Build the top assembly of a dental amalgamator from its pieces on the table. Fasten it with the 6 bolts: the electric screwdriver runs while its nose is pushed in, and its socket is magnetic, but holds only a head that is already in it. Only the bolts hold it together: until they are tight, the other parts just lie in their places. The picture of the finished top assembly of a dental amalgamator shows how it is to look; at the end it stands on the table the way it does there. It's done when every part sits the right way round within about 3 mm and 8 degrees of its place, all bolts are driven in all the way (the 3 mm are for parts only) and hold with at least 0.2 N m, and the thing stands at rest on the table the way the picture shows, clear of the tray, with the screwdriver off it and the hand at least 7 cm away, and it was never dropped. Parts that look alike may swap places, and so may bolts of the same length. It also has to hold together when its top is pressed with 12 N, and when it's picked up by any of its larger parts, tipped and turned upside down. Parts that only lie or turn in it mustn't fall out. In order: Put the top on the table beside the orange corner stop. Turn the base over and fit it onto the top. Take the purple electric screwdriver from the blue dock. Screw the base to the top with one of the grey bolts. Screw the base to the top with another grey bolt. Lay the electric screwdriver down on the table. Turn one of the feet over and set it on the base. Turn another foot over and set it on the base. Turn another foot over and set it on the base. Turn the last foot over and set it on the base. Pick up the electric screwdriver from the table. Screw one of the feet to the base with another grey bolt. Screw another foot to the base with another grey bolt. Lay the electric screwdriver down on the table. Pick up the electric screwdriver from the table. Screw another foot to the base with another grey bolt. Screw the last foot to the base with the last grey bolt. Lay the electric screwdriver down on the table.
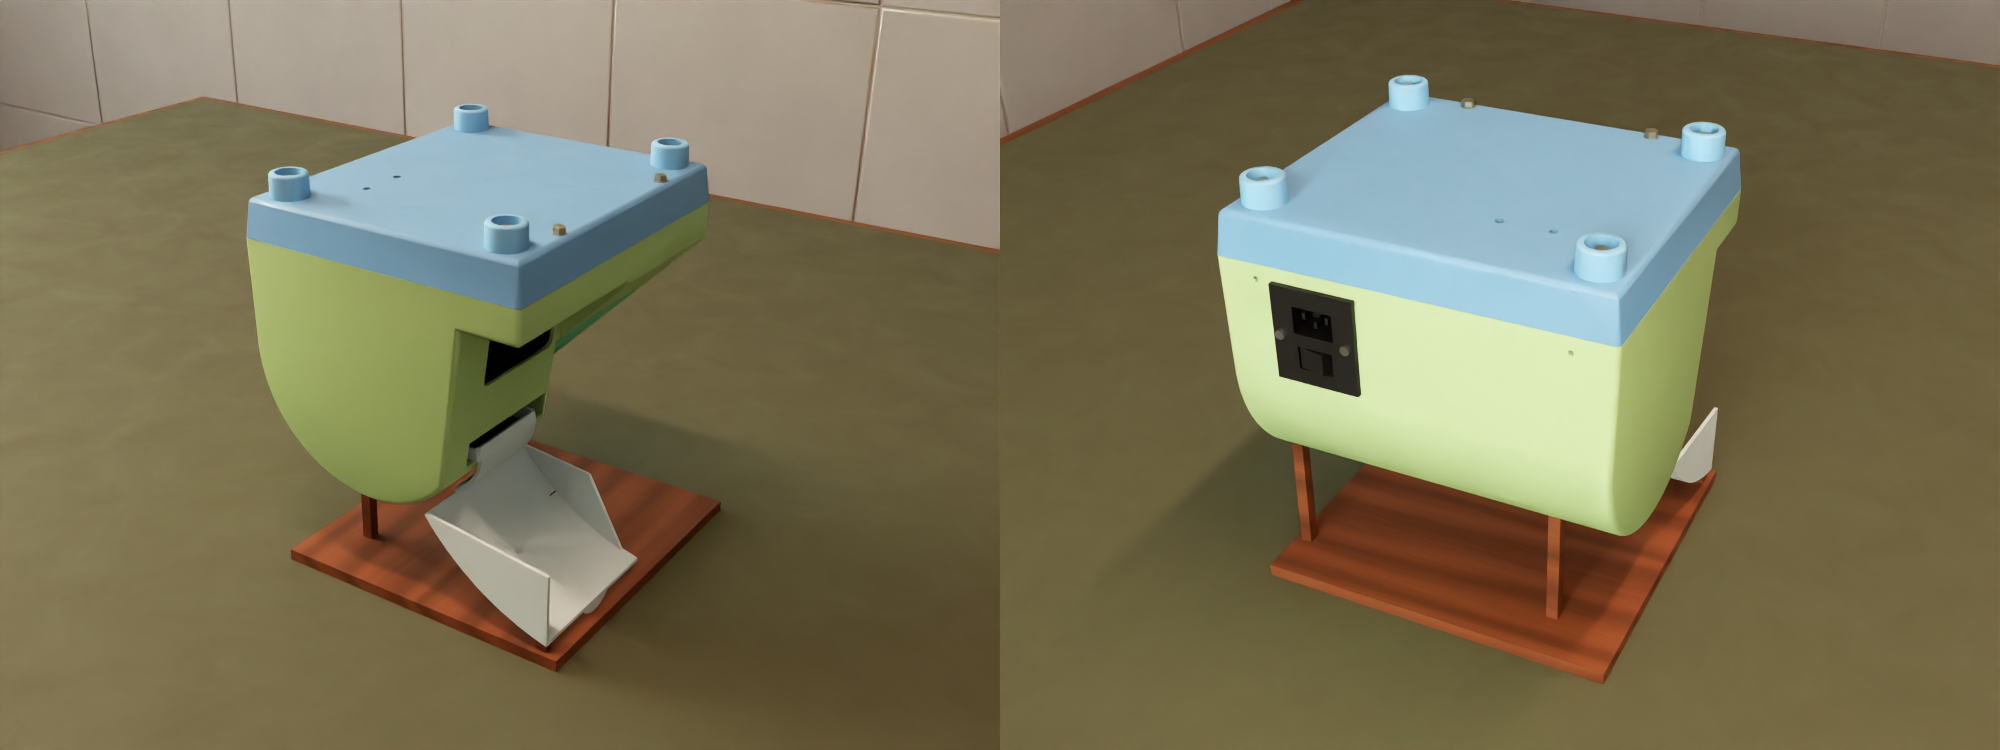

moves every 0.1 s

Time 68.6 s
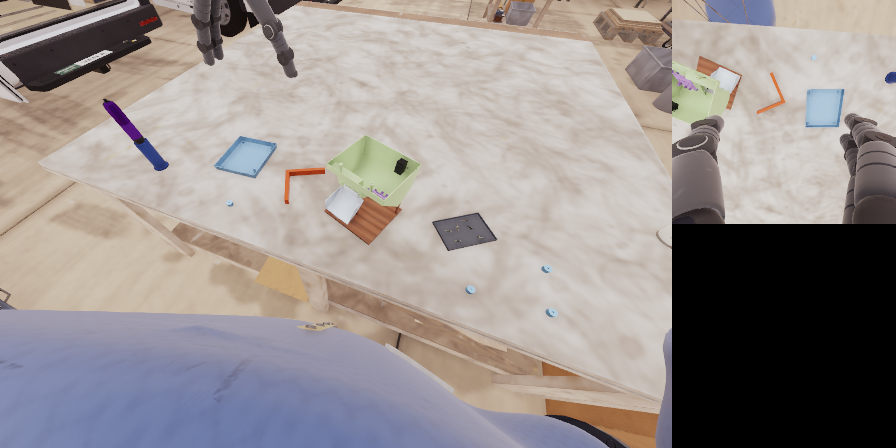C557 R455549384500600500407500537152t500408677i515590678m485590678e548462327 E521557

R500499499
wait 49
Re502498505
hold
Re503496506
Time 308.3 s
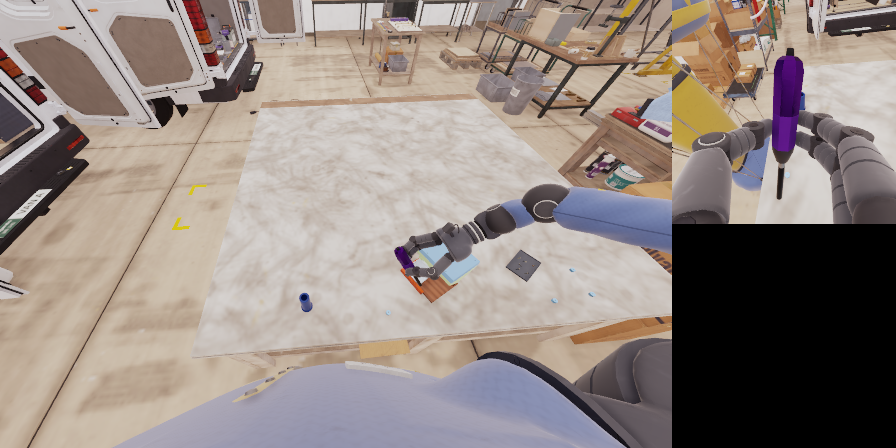C551 R554649333419555479487518597024t500477676i515523678m485523677e690559272 E496551

R550507508499493493500
R555508510499493492500
R555508510499494492500
R553509509499494492500
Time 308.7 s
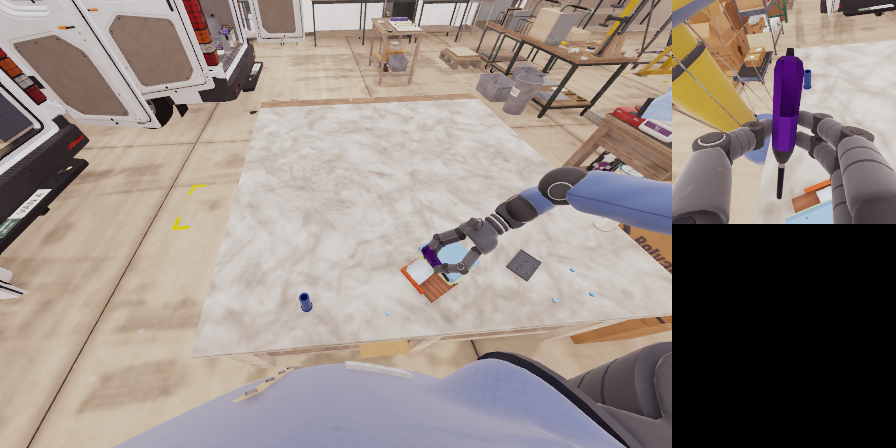C551 R576652336427562472481521596024t500477676i515523678m485523677e691557270 E496551

R553509509499493493500
R552510509499493493500
R550511510499494493500
R549512510499494492500e495499518
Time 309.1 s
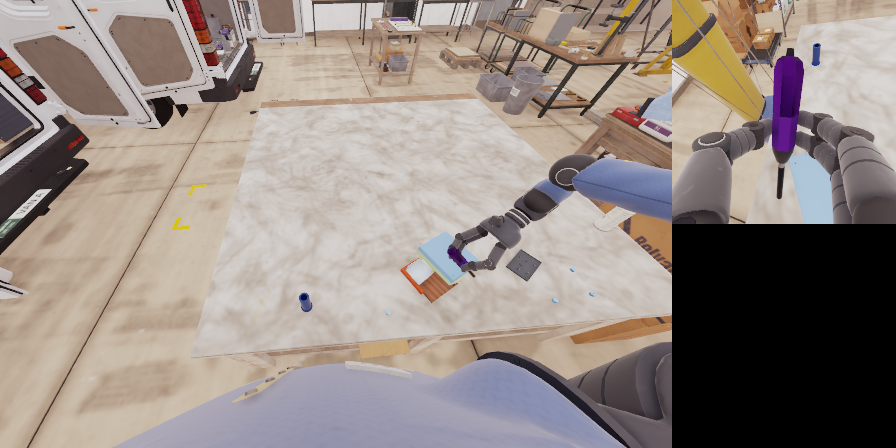C551 R599657340435568465475524594023t500477676i515523678m485523677e690557273 E496551

R549513510500493492500
R546513510500494493500
R539514509500495494500
R535513509500495494500e494500520
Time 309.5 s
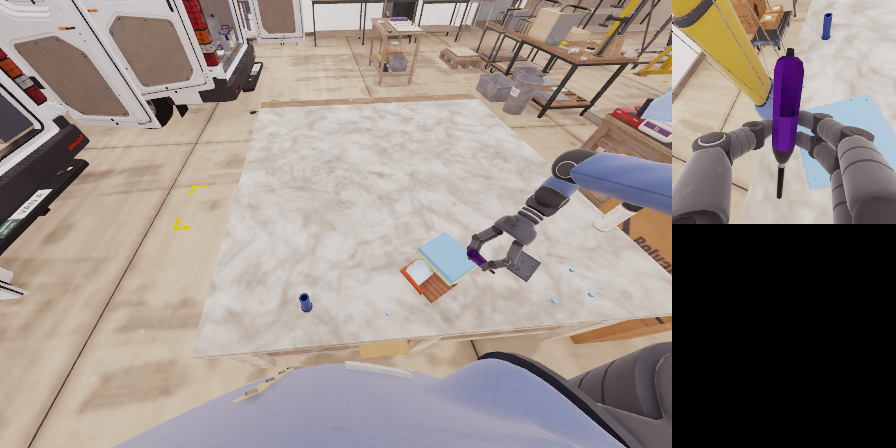C551 R618665344444573461470526592023t500477676i515523678m485523677e688558279 E496551

R532512507500496494500e494494521
R529510507500496495500e494491520
R528511505501496495500e494490519
R535512507501495494500e493489521
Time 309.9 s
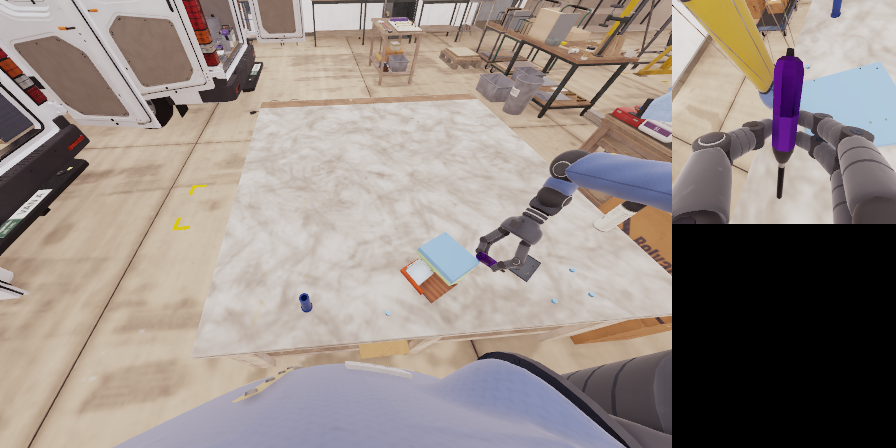C551 R631672346451576458467528590023t500477676i515523678m485523677e686556285 E496551

R541513510501495494500e491488527
R548521511501494493500
R550521513501494492500e487496531
R546527509501494492500
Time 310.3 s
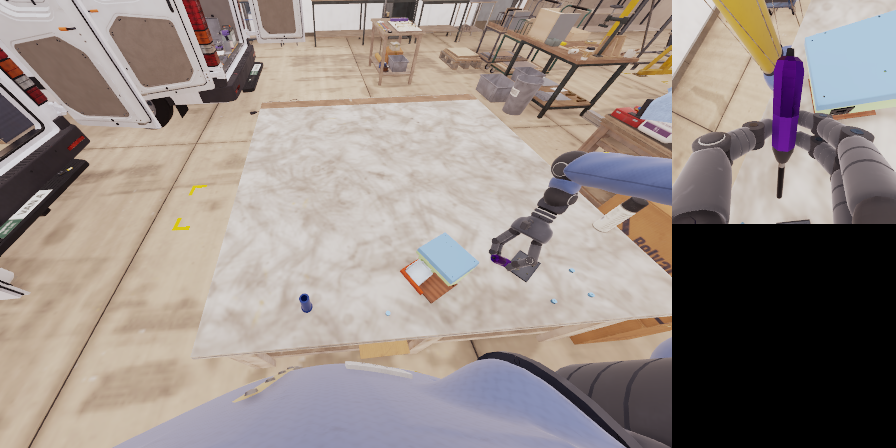C551 R650680351461580455462530588023t500477676i515523678m485523677e683553295 E496551

R545524510502494492500
R543525509502494492500
R541527509502494492500e484508531
R540529510502494492500
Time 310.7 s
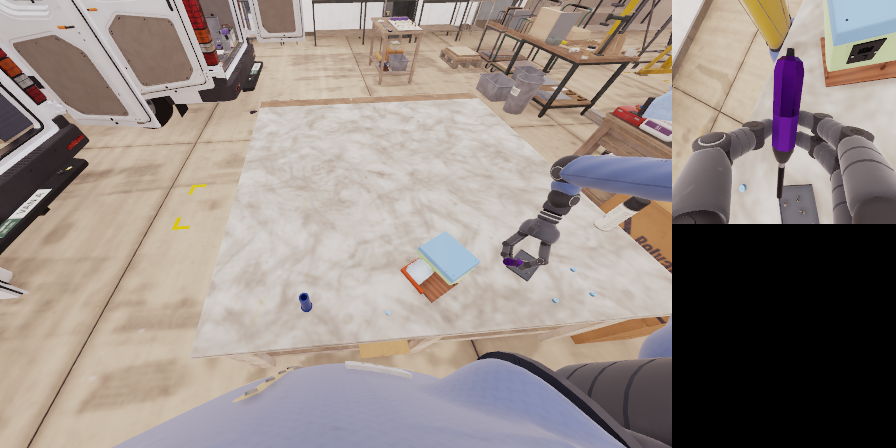C551 R669691355472584454458532585023t500477676i515523678m485523677e678555305 E496551

R538531511503494492500
R535534509503494493500
R531532508503494493500
R524531506503495494500
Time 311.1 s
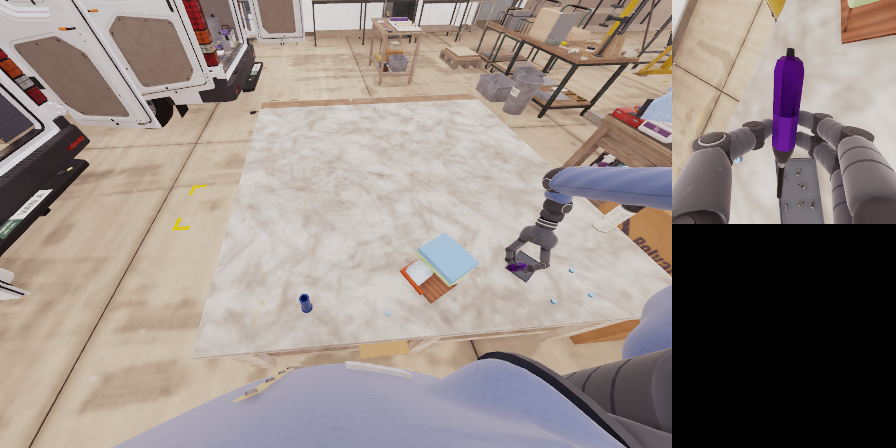C551 R685707359484588454454534582023t500477676i515523678m485523677e672563314 E496551

R516529505502496495500e484521522
R510525502
R504519502
R502512500
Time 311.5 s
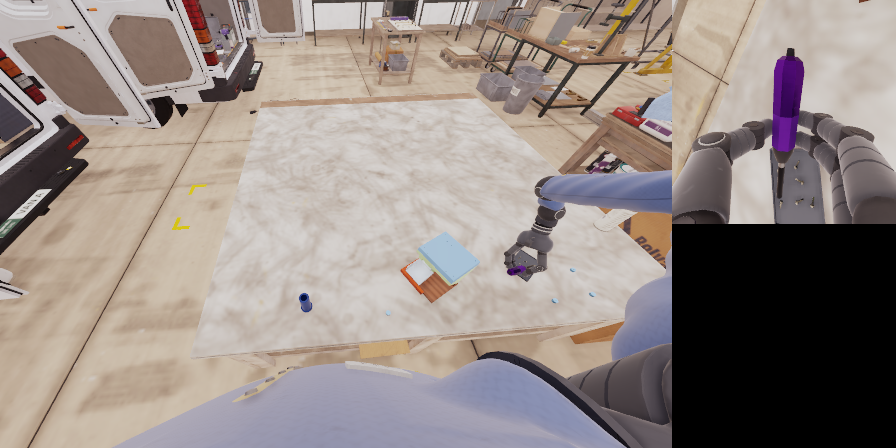C551 R690717361489589455453535581023t500477676i515523678m485523677e667568320 E496551

R499507499501499499500
R499503498
R499499498501500499500
hold
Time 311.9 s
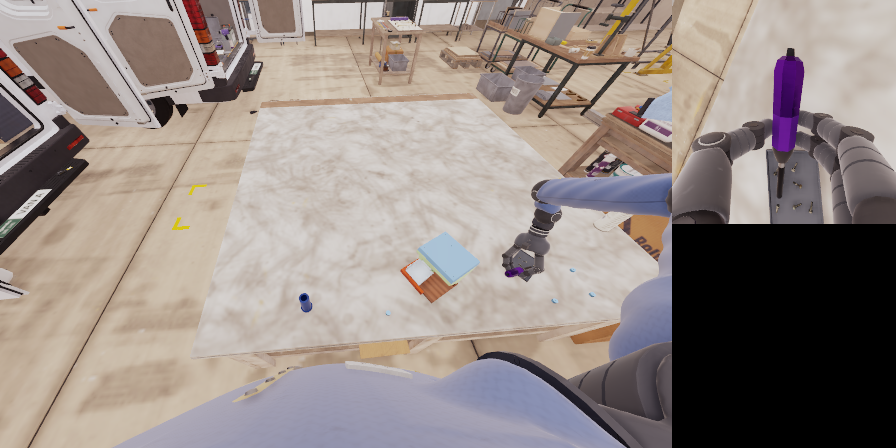C551 R690720361490589455453535581023t500477676i515523678m485523677e667570321 E496551

R499497499
hold
hold
hold
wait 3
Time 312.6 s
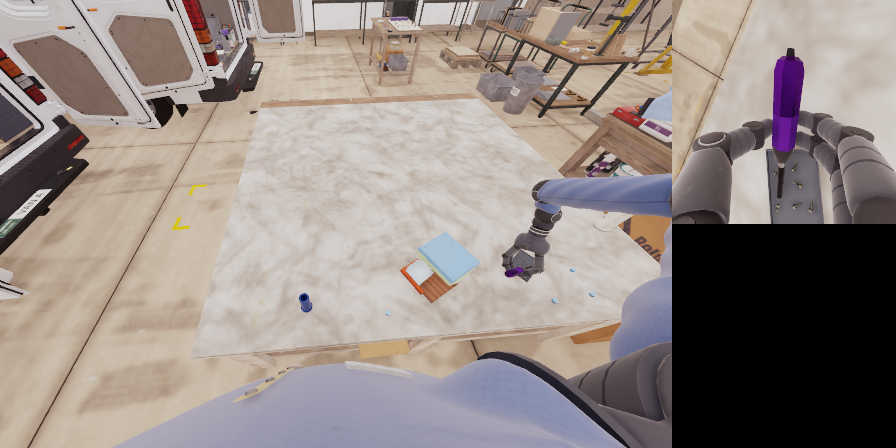C551 R690720361490589456453535581023t500477676i515523678m485523677e667570321 E496551

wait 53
Ri500476491
hold
hold
hold
hold
hold
hold
hold
hold
hold
R500498499
R501499499
R501500500500501499500
R502500501
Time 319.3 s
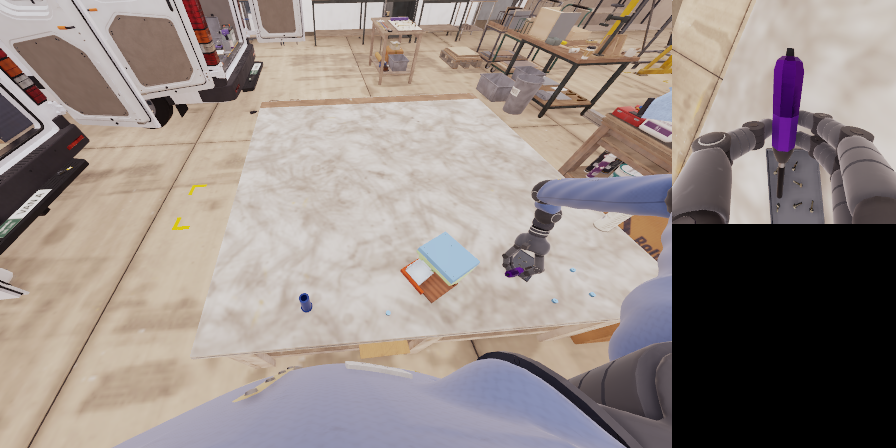C551 R691721362490589456453535581023t500477676i515523678m485523677e666570321 E496551

R503501502501501498500
R503501501
R503501500501501499500
R503500501501501499500
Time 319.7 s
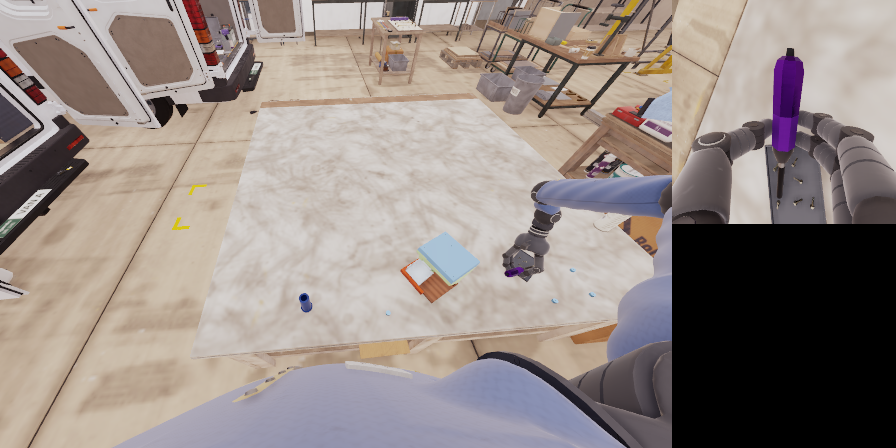C551 R693722363491590457455535582023t500477676i515523678m485523677e666572322 E496551

R503500501
R502499501m500478491
R502498500
R503497500
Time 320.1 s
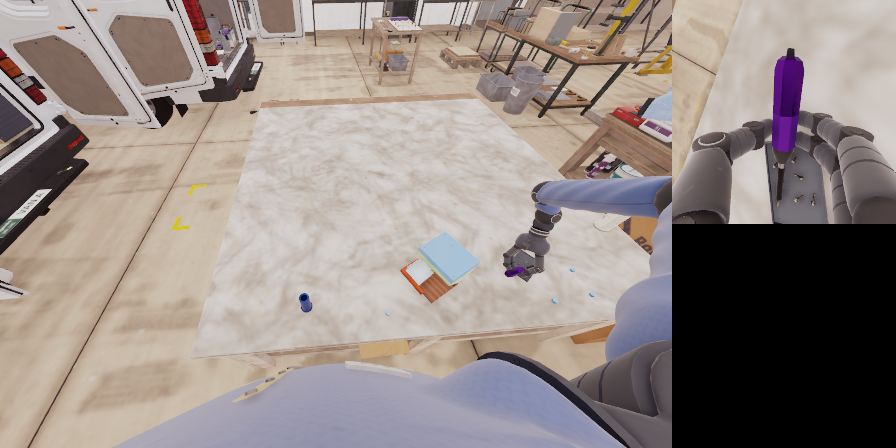C551 R695723363492590457456535582023t500477676i515523678m485523677e665573323 E496551

R503497501500500499500t500528488
R504498501499499499500
R505498502497499499500
R507498502495499498500
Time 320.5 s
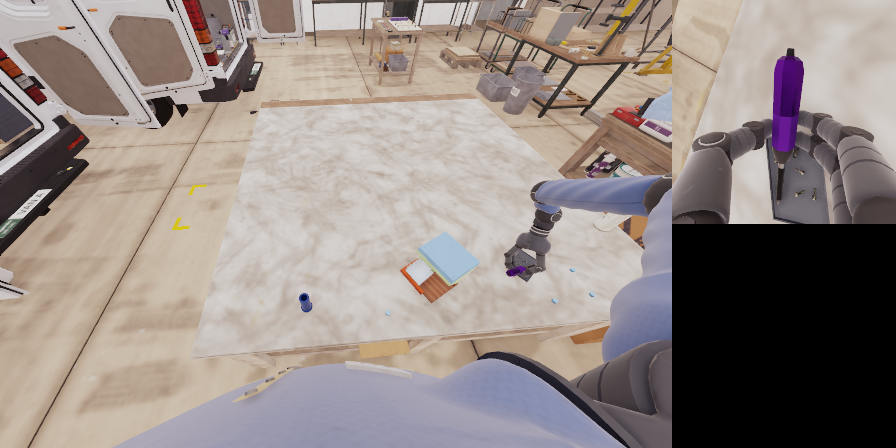C551 R697723365493589455456537582023t500477676i515523678m485523677e662575326 E496551

R507498502494498498500i500476490
R507497502494497498500
R508497502495497498500
R508497501495498498500m500478492
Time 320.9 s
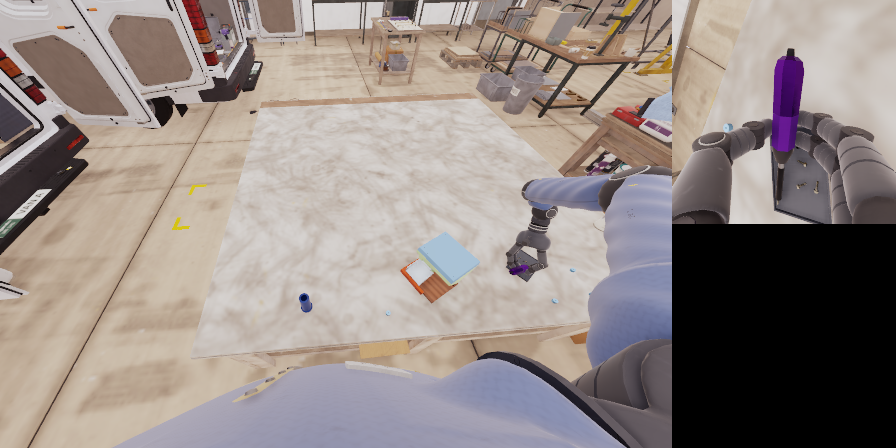C551 R701723366497586448454545577023t500477676i515523678m485523677e652582335 E496551

R505496498496497498500
R502496496497495498500
R502496492498494499500
R501497491499495500500
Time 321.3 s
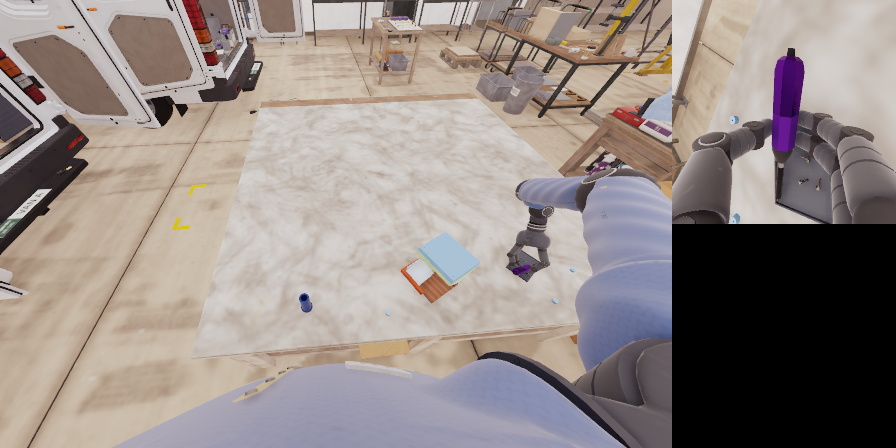C551 R703723366501583445450549572023t500477676i515523678m485523677e648586339 E496551

R502498492499496499500
R501498493500497499500
R501497494500497500500
R501497494500497500500
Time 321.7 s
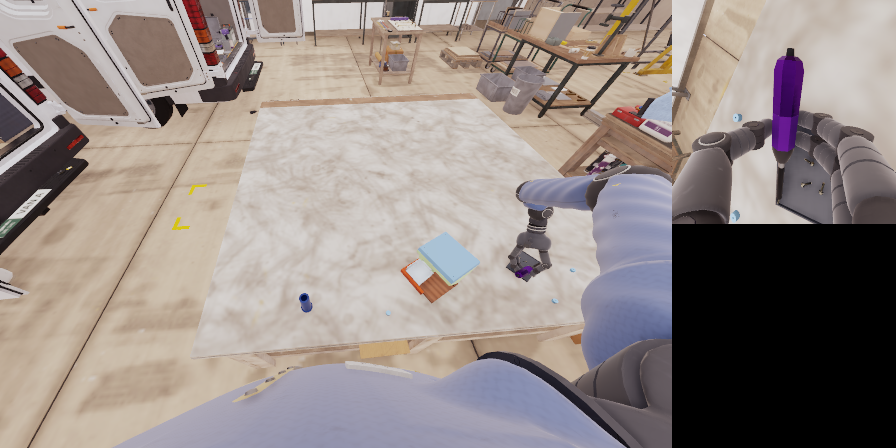C551 R704723364505583444447549569023t500477676i515523678m485523677e650583337 E496551

R500497494500497500500
R500496494500497500500
R501497495500497500500
hold
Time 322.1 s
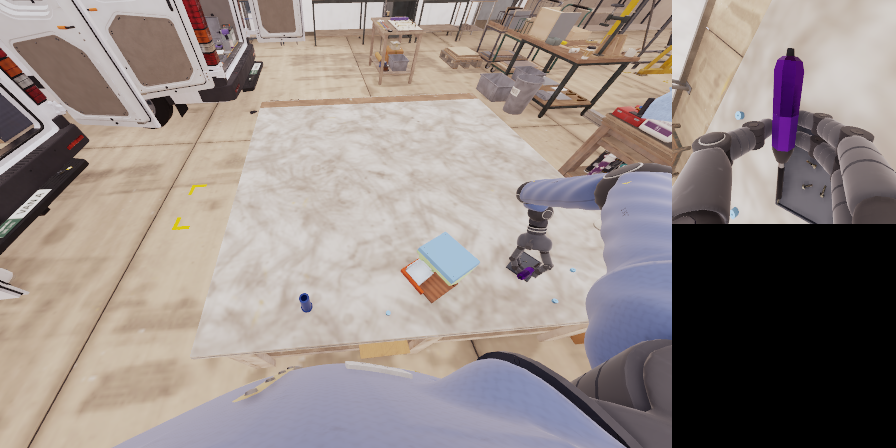C551 R705723362507583444444550566023t500477676i515523678m485523677e652581336 E496551

R500497497502500501500
R500497497505502503500
R501497496508504505500
R501497496511505506500e525497471
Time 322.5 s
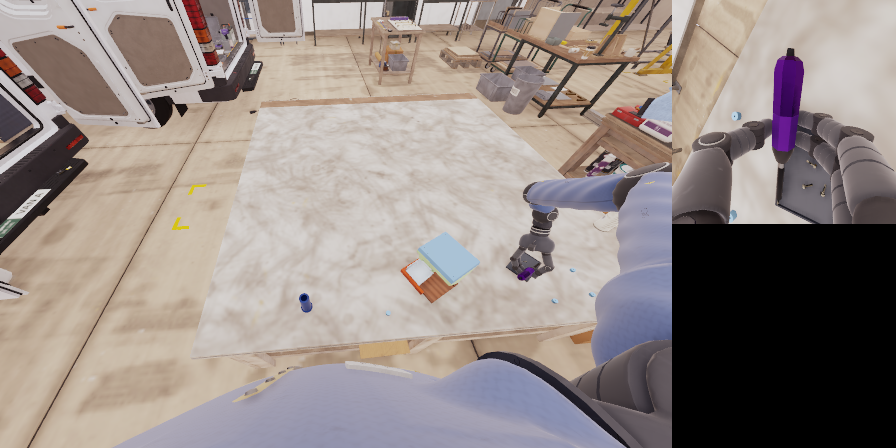C551 R705723362503586450444543570023t500477676i515523678m485523677e658577330 E496551

R501497496512505507500
R502496496513505507500
R500497498513506507500
R500496498513506507500
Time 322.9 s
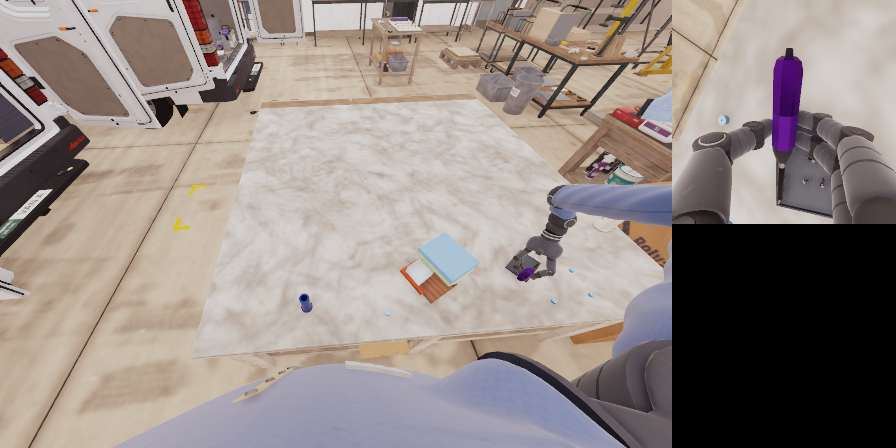C551 R705724362492594465446525580023t500477676i515523678m485523677e671573314 E496551

R501497498513506508500
R501496497513506508500
R501496497513506507500
R501497497514506507500
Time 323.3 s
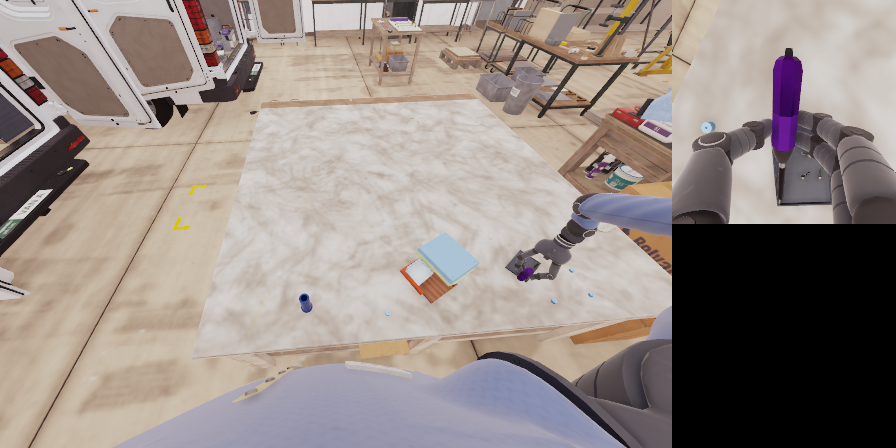C551 R705724362481597483451505587023t500477676i515523678m485523677e680570298 E496551

R501497497514506508500
R501497497513506508500
R501497498513506507500
R501498497514506507500
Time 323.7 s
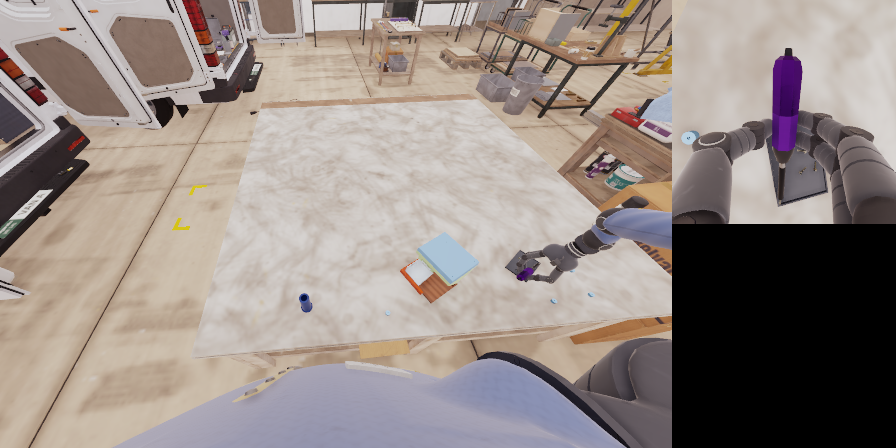C551 R705724362471596503458484589023t500477676i515523678m485523677e685568284 E496551

R501497496514506507500
R501497496513506507500t500528487
R501497497513506508500
R500497497513506508500
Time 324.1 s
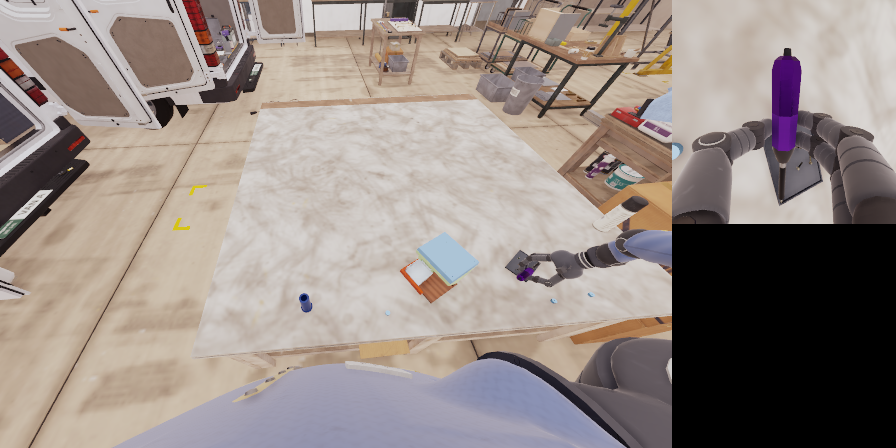C551 R705725362462590523467464587023t500477676i515522678m485523677e689567272 E496551

R500497496512505507500
R498496496510504505500
R496495495506503503500
R493494495503502502500
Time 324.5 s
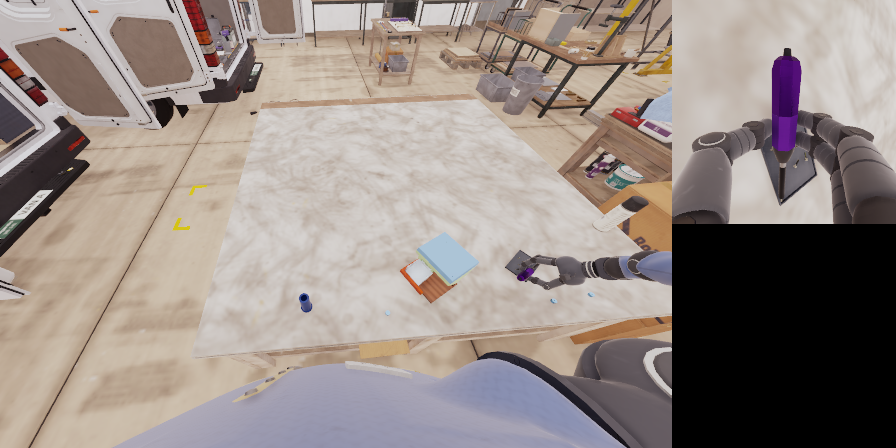C551 R704724361458583536474451583023t500477676i515522677m485523677e690567266 E496551

R492494496
R493494496
R495495497
hold
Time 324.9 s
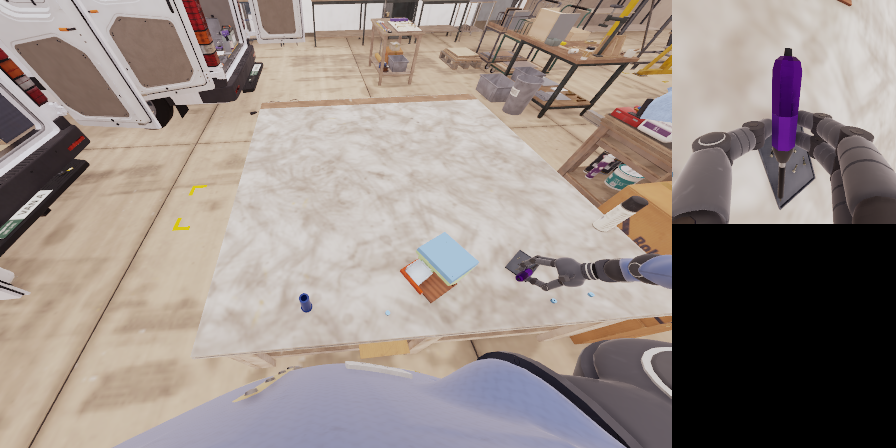C551 R702723360457583537475450583023t500477676i515522677m485523677e690565264 E496551

hold
hold
hold
hold
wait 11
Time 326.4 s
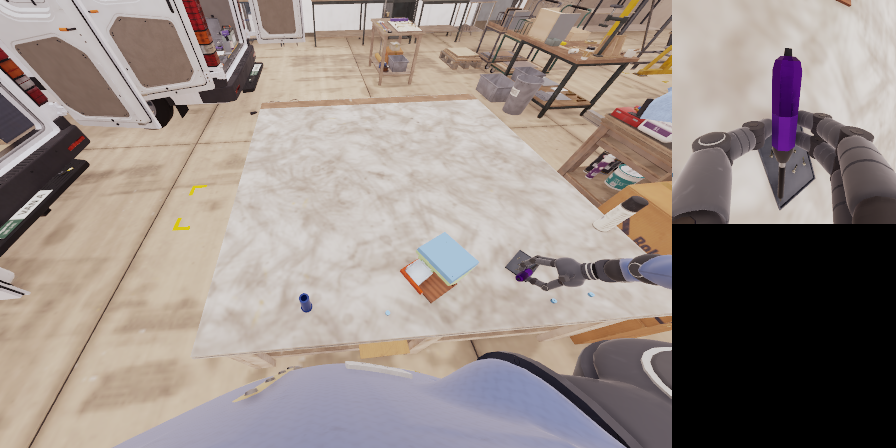C551 R702723360457582537476450583023t500477676i515522677m485523677e690565264 E496551

hold
hold
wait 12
Ri500477491
hold
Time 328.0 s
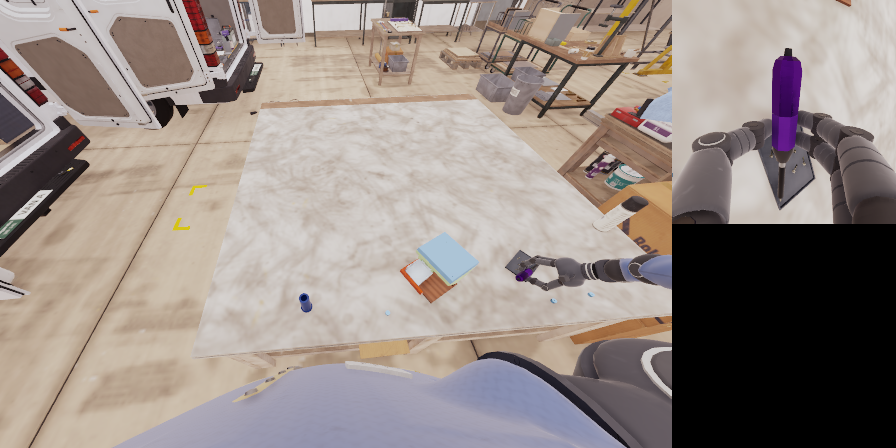C551 R702723360457582537476450583023t500477676i515522678m485523677e690565264 E496551

hold
hold
hold
hold
hold
Rm500478492
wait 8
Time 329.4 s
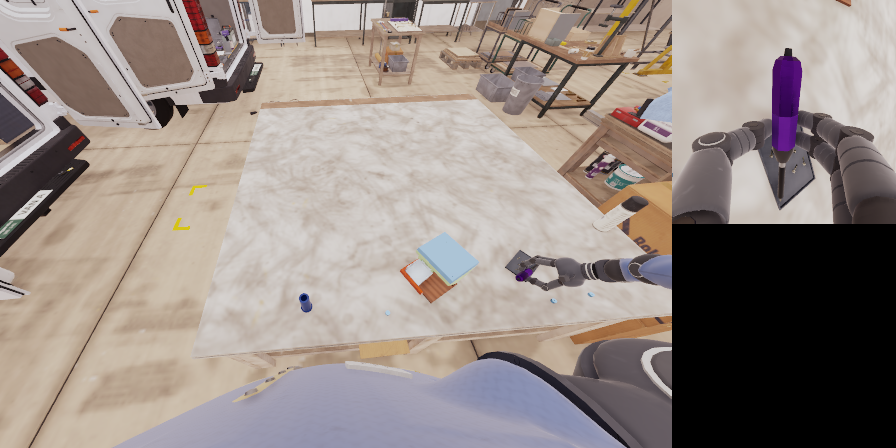C551 R702723360457582537476450583023t500477676i515522678m485523677e690565264 E496551

hold
hold
hold
hold
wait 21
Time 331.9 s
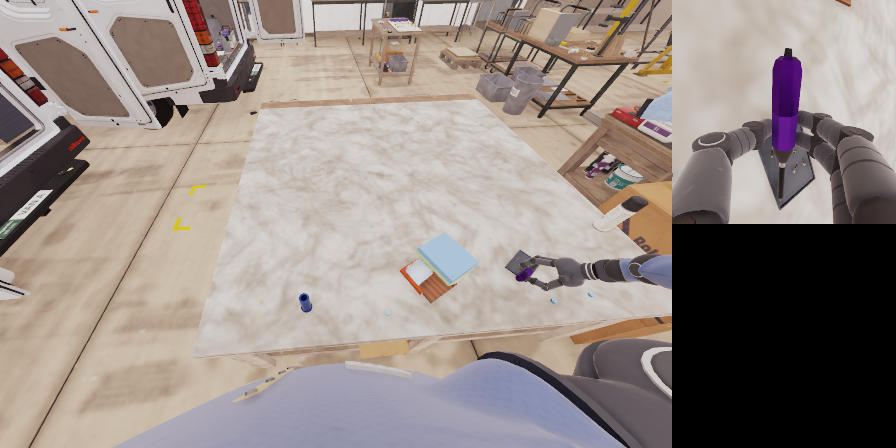C551 R702723360457582537476450583023t500477676i515522678m485523677e690565264 E496551

R499494499
R499490499
R497482498499500501500
R494475498498499504500
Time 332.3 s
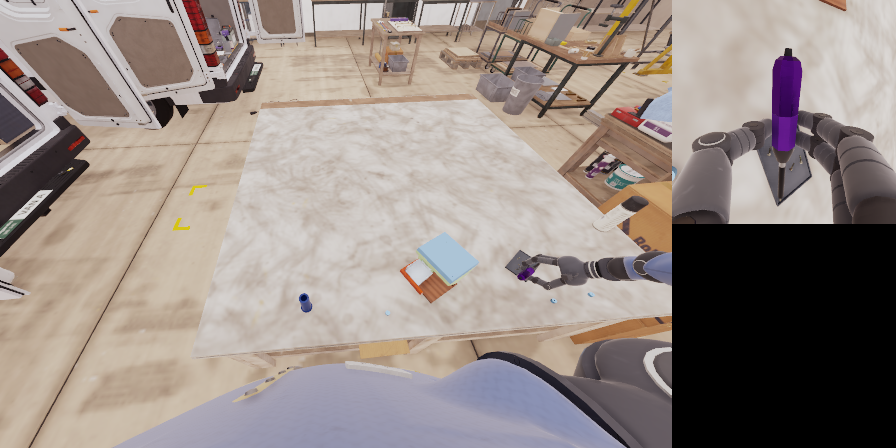C551 R701719360456582536476451584023t500477676i515522678m485523677e691563262 E496551

R490466498497499506500
R486459498496498508500
R478455499495497511500
R473455499493497513500
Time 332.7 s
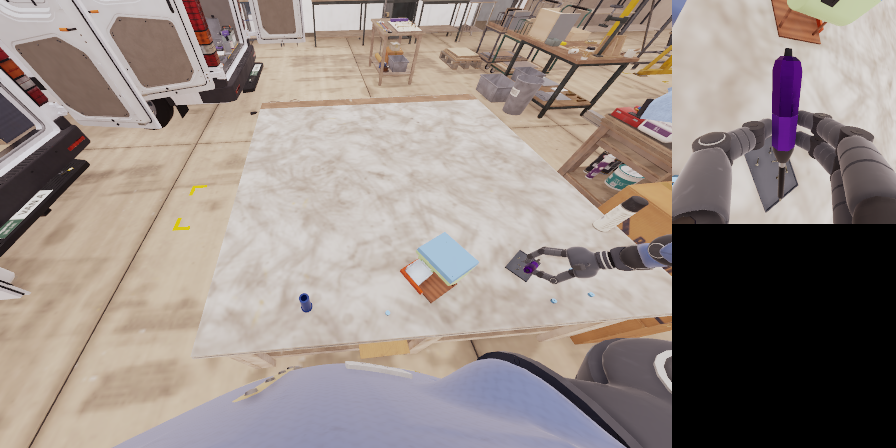C551 R694702359445578530480453586023t500477676i515522678m485523677e692558257 E496551

R469455498493496513500
R466457496493496512500
R464458494493496512500
R462458493493496512500
